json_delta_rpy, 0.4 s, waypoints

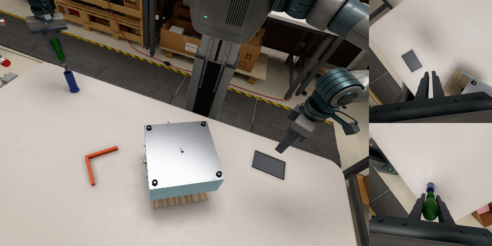R 321 -649 214, -1 1 -100, 74 -67 -2, 35. L 467 326 279, 0 0 -100, 91 -41 0, 11. Base. Camera 932 75 805, -62 -11 -77, -32 94 13

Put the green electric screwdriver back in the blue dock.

{"right": {"position": {"x": 0.5, "y": -1.1, "z": -57.7}, "rotation": {"roll": 0.0, "pitch": -0.1, "yaw": 0.0}, "grip": 0.19}, "left": {"position": {"x": -0.1, "y": 0.3, "z": -0.1}, "rotation": {"roll": -0.1, "pitch": 0.0, "yaw": 0.0}}, "base": {"forward": -0.1, "left": 0.2, "turn_left": 0.0}}
